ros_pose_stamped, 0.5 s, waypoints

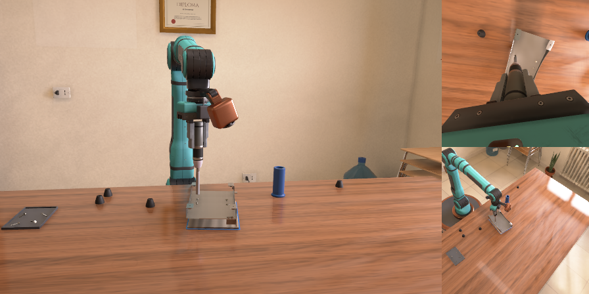R 557 -237 210, 0 0 -100, 12 99 0, 30. Base. Camera 1427 -802 418, -78 58 -21, 59 80 2
pose: {position: {x: 0.5573, y: -0.2370, z: 0.2096}, orientation: {x: -0.061, y: -0.998, z: 0.001, w: 0.000}}
gripper: {position: 0.0302}
base: {forward: 0.0000, left: 0.0000, turn_left: 0.000}

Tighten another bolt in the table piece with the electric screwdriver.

pose: {position: {x: 0.5541, y: -0.2349, z: 0.1959}, orientation: {x: -0.061, y: -0.998, z: 0.002, w: 0.000}}
gripper: {position: 0.0000}
base: {forward: 0.0000, left: 0.0002, turn_left: 0.000}
